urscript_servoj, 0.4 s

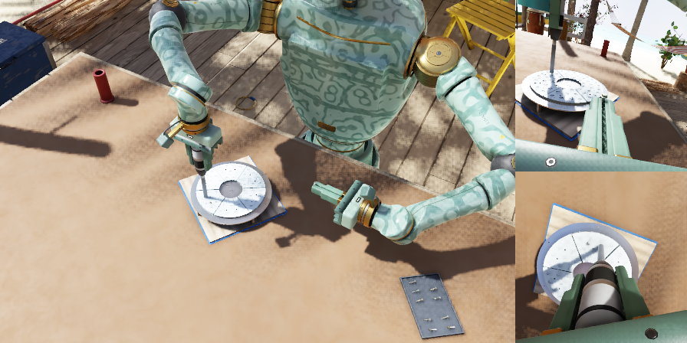R joints 122 29 -104 84 138 -104 84, 586 -158 174, 0 1 -100, 1 -100 -1, 33. L joints 71 58 -79 102 -30 58 -120, 474 108 120, -7 -99 -7, -100 7 0, 2. Torso joints 201. Base. Camera 1157 339 976, -57 -34 -75, -51 86 0
servoj([2.1310, 0.5132, -1.8204, 1.4741, 2.4131, -1.8126, 1.4738]) # right
rq_move(179) # right
servoj([1.2326, 1.0097, -1.3759, 1.7749, -0.5311, 1.0157, -2.1005]) # left
rq_move(251) # left
set_torso([0.201])
set_base([0.000, 0.000, 0.0000])

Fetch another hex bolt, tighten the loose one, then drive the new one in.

servoj([2.1460, 0.4634, -1.8161, 1.4149, 2.4495, -1.8394, 1.4775]) # right
rq_move(202) # right
servoj([1.2314, 1.0096, -1.3761, 1.7744, -0.5311, 1.0159, -2.1023]) # left
rq_move(248) # left
set_base([0.000, 0.000, -0.0001])
